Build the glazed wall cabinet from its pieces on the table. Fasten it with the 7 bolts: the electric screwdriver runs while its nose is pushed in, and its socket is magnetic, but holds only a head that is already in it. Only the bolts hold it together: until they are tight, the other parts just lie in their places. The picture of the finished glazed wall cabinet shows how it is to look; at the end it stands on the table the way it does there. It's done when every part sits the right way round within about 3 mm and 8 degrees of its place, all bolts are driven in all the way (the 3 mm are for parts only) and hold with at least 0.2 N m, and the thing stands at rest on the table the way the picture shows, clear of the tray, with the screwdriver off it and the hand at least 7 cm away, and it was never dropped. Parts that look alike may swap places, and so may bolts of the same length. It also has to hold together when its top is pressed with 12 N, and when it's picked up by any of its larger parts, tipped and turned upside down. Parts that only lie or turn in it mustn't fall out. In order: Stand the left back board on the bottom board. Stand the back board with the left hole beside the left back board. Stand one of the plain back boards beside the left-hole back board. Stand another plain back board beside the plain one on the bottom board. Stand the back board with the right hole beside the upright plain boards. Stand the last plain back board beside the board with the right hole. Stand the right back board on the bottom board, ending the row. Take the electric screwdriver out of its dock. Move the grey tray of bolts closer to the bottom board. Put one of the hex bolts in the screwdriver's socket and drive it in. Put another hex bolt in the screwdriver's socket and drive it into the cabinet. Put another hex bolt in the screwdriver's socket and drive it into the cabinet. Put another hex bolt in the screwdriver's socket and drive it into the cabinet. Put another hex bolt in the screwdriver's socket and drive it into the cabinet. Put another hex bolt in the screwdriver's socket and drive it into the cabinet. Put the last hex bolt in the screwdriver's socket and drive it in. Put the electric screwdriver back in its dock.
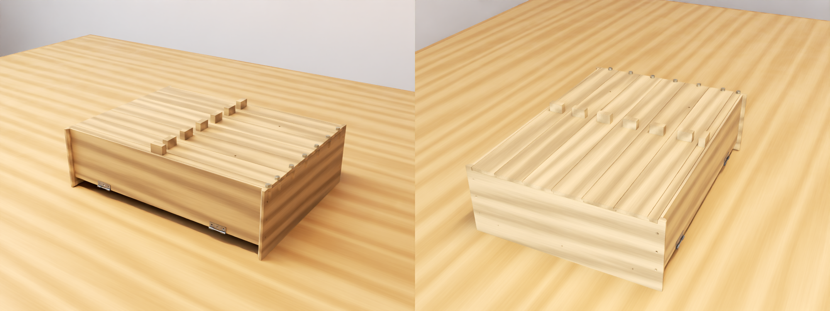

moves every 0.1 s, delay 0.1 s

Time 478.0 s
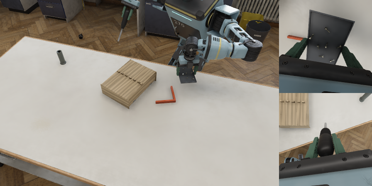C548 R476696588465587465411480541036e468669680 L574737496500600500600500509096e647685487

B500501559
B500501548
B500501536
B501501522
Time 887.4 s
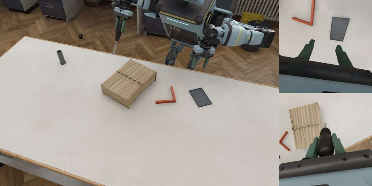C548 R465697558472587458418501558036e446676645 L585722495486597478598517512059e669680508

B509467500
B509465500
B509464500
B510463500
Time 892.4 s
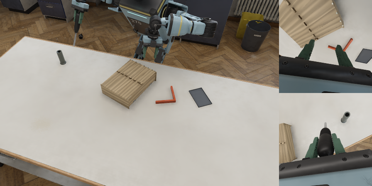C548 R394697583472587458418501558036e376676670 L514721519486597478598517512059e598680533

R485500499504500497500
R474501497506500495500
R466502495508500495500
R462503495510500494500
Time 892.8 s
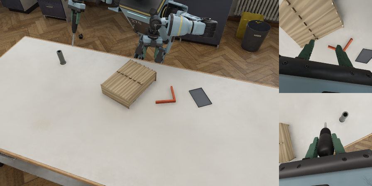C548 R388697583476590464418502558036e376677669 L514721519486597478598517512059e598680533

R462503495510500494500
R461502495510500494500
R461501495510501494500
R462501495510501494500e507493474
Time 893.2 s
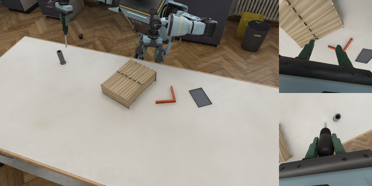C548 R371699580486597478418501558036e377678662 L514721519486597478598517512059e598680533

R463501495509500494500
R465501496509500495500
R469501497508500496500
R476501497506500497500
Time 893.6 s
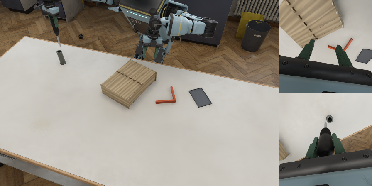C548 R355700579496600493419501558036e380675649 L514722519486597478598517512059e598680533

R486504498504500498500
R493506499
R497506500501500500500
R499503500
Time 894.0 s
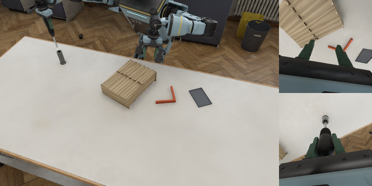C548 R347702578500600500419500558036e385675640 L514722519486597478598517512059e598680533

hold
R501499500
hold
hold
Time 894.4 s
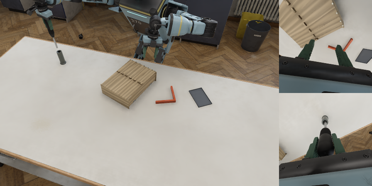C548 R347703578500600500419500558036e385675639 L514721519486597478598517512059e598680533

hold
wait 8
R500502500
R501507500
R501516500
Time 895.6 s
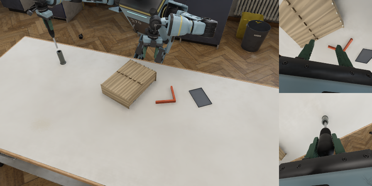C548 R347704578500600500419500558036e384675640 L514721519486597478598517512059e598680533

R501523499
R501529500
R502533500e492514510
R501534500
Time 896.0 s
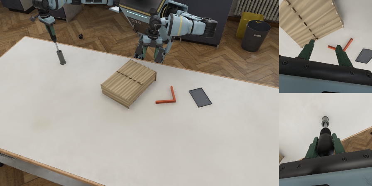C548 R348716577500600500419500558036e381681643 L514721519486597478598517512059e598680533

R501532500
R501529500
R500526501
R500519501
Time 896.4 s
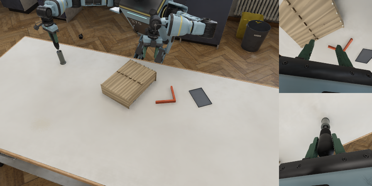C548 R348730577500600500419500558036e378688647 L514721519486597478598517512059e598681533

R500514500
R501510500
R500506500
R500503500
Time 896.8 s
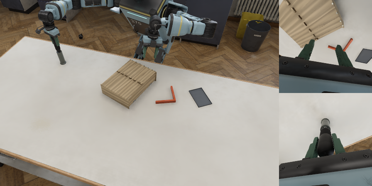C548 R348736577500600500419500558036e377692648 L514721519486597478598517512059e598681533

hold
R500500501
hold
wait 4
R500500501501500500526
